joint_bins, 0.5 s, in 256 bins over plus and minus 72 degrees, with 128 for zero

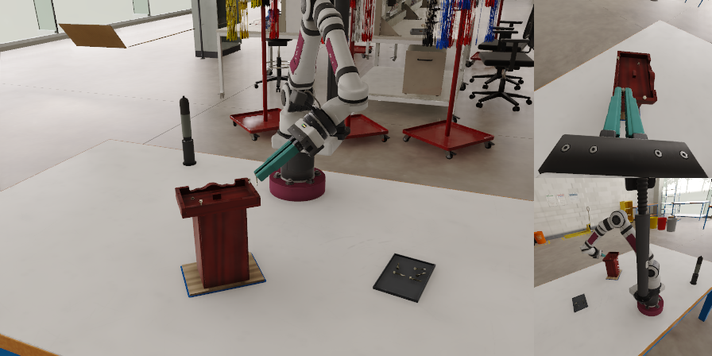R joints -37 26 105 -84 77 -79, 439 82 247, 52 -62 -59, -77 -64 0, 6. Camera 1274 463 649, -83 -37 -41, -40 92 -2

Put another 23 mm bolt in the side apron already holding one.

128 130 129 127 127 131 0
